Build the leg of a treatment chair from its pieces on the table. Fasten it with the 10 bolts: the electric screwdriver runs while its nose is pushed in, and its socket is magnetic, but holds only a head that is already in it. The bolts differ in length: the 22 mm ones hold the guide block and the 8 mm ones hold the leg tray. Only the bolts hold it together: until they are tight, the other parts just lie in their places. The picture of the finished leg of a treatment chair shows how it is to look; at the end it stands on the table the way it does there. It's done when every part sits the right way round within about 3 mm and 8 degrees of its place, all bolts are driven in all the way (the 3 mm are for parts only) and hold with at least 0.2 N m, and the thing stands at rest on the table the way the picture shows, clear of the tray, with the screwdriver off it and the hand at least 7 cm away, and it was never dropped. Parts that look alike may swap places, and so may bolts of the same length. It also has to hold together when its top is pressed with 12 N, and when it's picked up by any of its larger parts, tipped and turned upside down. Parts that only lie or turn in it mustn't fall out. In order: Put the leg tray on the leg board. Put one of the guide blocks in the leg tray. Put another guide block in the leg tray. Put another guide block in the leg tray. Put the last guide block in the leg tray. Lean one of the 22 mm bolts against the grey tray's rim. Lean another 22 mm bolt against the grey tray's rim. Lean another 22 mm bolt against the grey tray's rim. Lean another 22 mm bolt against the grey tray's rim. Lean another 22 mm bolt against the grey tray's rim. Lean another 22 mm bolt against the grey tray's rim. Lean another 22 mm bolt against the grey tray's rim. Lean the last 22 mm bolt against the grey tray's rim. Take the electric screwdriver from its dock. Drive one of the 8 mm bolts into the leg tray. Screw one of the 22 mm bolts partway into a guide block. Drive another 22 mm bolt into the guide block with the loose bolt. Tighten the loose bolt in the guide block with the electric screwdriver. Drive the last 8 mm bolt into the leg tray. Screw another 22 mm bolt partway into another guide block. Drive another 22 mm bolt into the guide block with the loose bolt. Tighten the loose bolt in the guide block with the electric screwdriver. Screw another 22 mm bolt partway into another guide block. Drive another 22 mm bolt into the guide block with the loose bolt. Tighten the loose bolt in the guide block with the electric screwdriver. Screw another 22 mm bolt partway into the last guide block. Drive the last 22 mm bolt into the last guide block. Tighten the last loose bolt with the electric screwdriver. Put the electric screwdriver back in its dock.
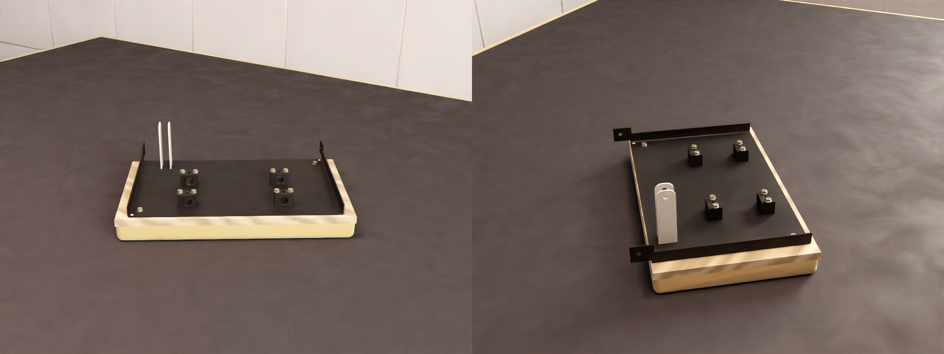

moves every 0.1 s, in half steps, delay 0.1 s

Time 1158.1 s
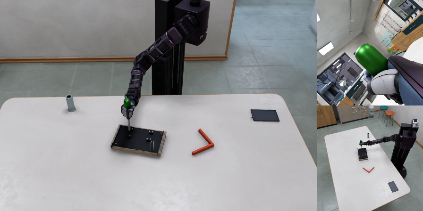C541 R474775541552488415415486450000t529554586i517531557m505530557r493527554l482526551e481775656

B510530546
Rr498509492 B509526539
Rl500508489 B505514522
hold
hold
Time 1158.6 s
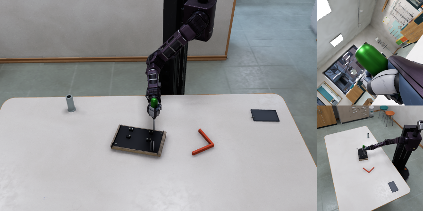C541 R508774543562488423422486439000t529554586i517531557m505530557r492526554l482526552e498775657

hold
hold
hold
hold
hold
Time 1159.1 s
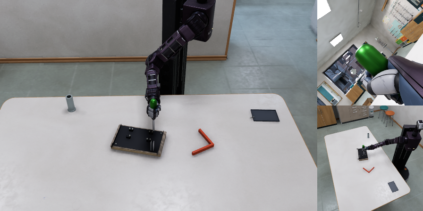C541 R506774542562488423422486439000t529554586i517531557m505530557r492526554l482526552e498775657

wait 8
Rr500509492
hold
Rl500507488
hold
hold
hold
hold
Ri501508487r499509492
Rm500510493
hold
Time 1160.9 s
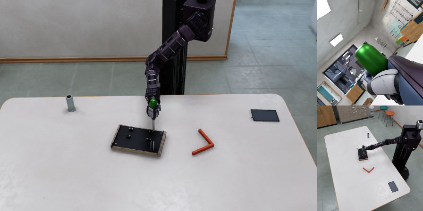C541 R506775542562488423422486439000t529554586i517531557m505530557r493526554l481526551e498775657

hold
Rr498509492
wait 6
Ri500508488l501508488
Rr499510492
hold
hold
Rm499510492
Ri501508488
hold
hold
hold
Rr500510492
Rm500510493
R517492506504498500500
R535486512510496498500
R561492524520492496500
R586506533528486495500
R601516540530484495500r498509492l500508489
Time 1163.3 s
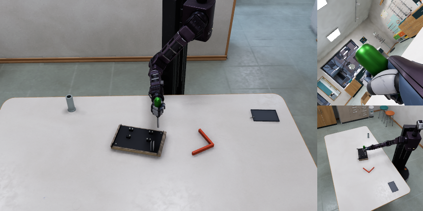C541 R514774545565494424424493436000t529554586i517531557m505530557r493527554l482526551e502780660

R606520540530482495500
R605522538530480495500i500508488
R603522537531476497500
R603522537529476497500e509506507
R605524538529474497500
